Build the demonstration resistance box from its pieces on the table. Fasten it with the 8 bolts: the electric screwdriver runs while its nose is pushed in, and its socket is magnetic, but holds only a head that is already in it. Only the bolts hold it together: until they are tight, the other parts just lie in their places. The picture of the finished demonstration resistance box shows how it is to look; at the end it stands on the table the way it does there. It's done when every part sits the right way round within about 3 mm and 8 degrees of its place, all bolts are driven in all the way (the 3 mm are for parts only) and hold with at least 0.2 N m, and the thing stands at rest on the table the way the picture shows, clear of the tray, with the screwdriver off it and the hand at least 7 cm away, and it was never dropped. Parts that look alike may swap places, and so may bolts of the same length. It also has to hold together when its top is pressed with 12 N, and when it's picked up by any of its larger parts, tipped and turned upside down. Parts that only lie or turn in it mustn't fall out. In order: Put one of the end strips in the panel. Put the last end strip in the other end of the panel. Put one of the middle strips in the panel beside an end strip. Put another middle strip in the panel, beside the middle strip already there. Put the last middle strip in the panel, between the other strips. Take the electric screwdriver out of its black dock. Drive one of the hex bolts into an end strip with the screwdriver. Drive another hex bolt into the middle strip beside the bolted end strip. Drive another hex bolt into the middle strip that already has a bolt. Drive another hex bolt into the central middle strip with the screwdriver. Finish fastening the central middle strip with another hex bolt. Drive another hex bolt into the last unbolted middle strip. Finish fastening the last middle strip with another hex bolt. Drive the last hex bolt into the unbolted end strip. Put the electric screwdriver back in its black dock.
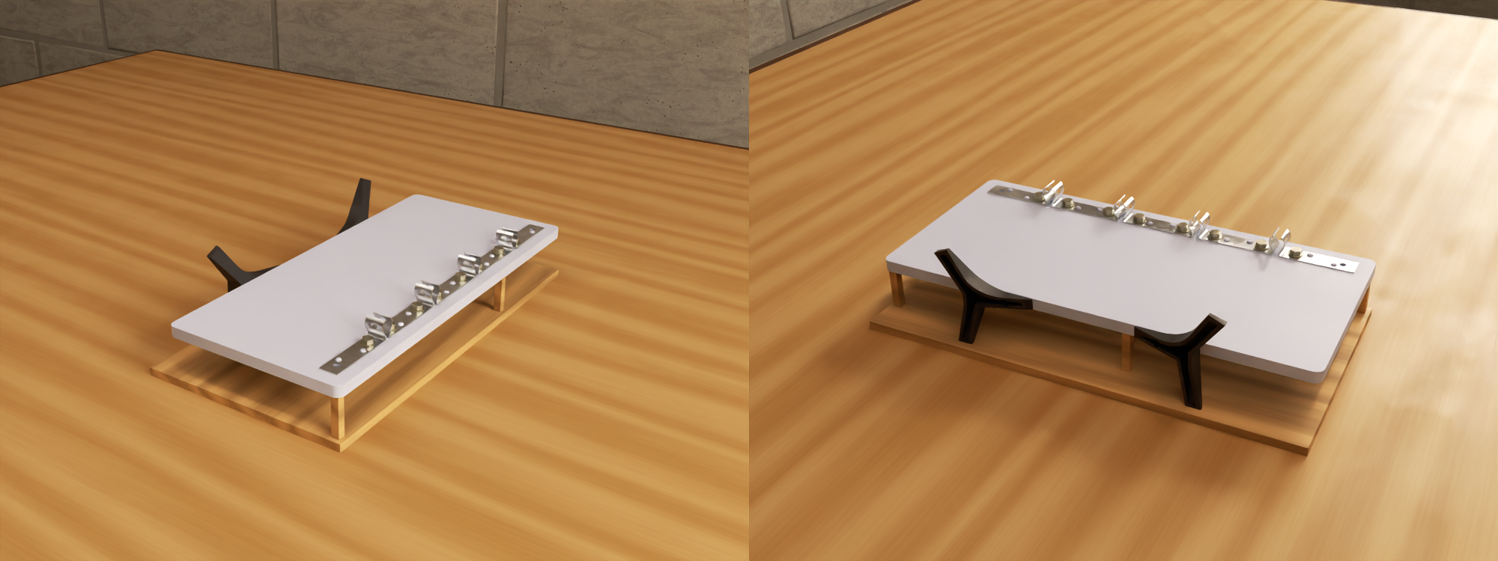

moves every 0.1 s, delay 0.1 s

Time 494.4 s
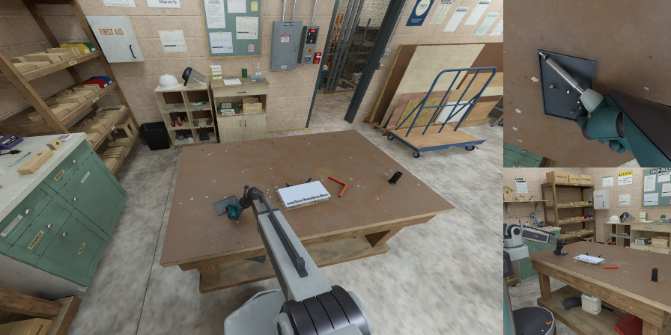C542 R459709386401515496515598488000t536565602i519531574m505528574r491526568l480527568e510665365

R502500502t498504497
R501500503500499499500r501500492
R500500503
R500499503
R500499502499500500500
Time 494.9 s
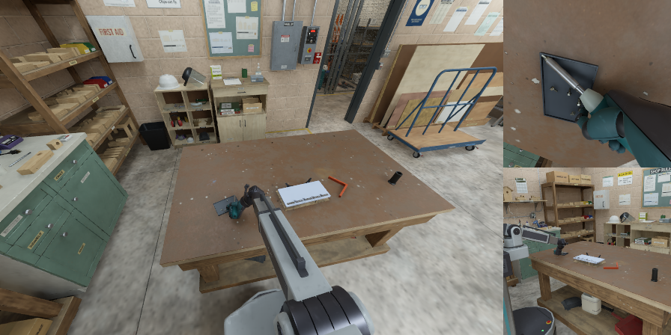C542 R460709387401515494516598489000t536566601i519531573m505528574r492526568l480527568e511665367

hold
R500500502t498503499
hold
hold
hold
Rl502500483
Rr500500493
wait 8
Rl503500483
Rr499500492
hold
hold
hold
hold
Rr500500492
hold
